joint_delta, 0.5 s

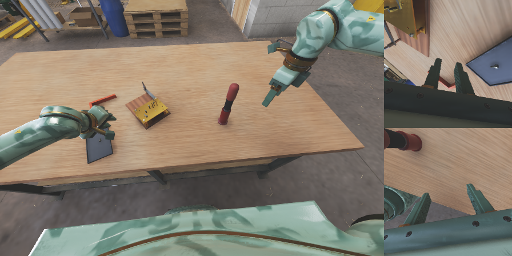R joints 119 62 -108 108 -115 103 -25, 487 -322 183, 1 0 -100, 61 -79 0, 70. L joints 48 67 -54 126 58 -81 -54, 511 306 77, 60 0 -80, -56 72 -41, 26. Torso joints 249. Base. Camera 174 -6 510, 54 -5 -84, -9 -100 0

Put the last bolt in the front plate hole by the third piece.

R500499500500499500500500 L394637431584211571349500
